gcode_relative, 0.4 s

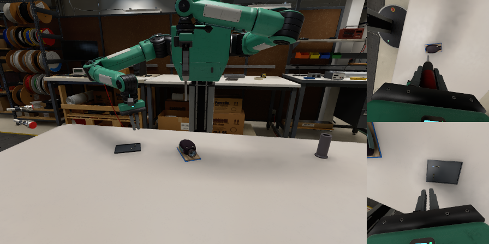R 483 -262 848, -4 9 -99, 58 -81 -10, 8. L 492 -26 1124, 0 0 -100, 98 19 0, 30. Base. Camera 1291 103 1170, -93 -16 -33, -17 99 0

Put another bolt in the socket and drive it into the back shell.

T1 G91 G1 X-2.6 Y-13.2 Z-29.7 A-4.1 B-1.6 C-6.6 S9.2
T2 G91 G1 X0.0 Y0.0 Z0.0 A0.0 B0.0 C0.0 S0.0
